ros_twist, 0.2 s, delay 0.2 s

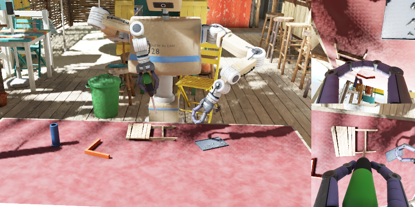R 347 -63 265, 0 20 -98, 0 98 20, 28, tips 0 -23 146, 0 22 146. L 367 160 100, 0 -56 -83, 92 33 -22, 0, tips 0 7 130, 0 -6 130. Base. Camera 1936 49 828, -93 -5 -37, -5 100 0

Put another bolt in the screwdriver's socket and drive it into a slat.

right_twist: {linear: {x: 0.000, y: 0.000, z: 0.000}, angular: {x: 0.00, y: 0.00, z: 0.00}}
right_gripper: {position: 0.013}
right_thumb: {thumb_x: 0.000, thumb_y: 0.000, thumb_z: 0.000}
right_index: {index_x: 0.000, index_y: 0.000, index_z: 0.000}
left_twist: {linear: {x: -0.007, y: -0.080, z: 0.005}, angular: {x: -0.48, y: 1.23, z: 1.33}}
left_gripper: {position: 0.000}
left_thumb: {thumb_x: 0.000, thumb_y: -0.005, thumb_z: 0.000}
left_index: {index_x: 0.000, index_y: 0.005, index_z: -0.005}
cmd_vel: {linear: {x: 0.000, y: 0.000}, angular: {z: 0.00}}
